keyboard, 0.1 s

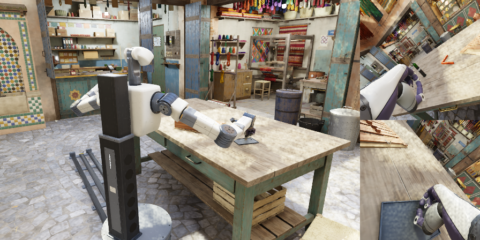R 450 603 1579, 4 99 11, 35 -12 93, 1, tips 17 35 106, 18 59 108, 6 43 74, -10 40 66, -21 39 59. L -403 357 2016, 29 91 31, -63 42 -65, 0, tips 17 -41 106, 20 -50 107, 7 -44 64, -11 -43 57, -21 -41 52. Base. Camera 609, 0 28 96, 100 1 0

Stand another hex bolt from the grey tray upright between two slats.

R> f2 x1
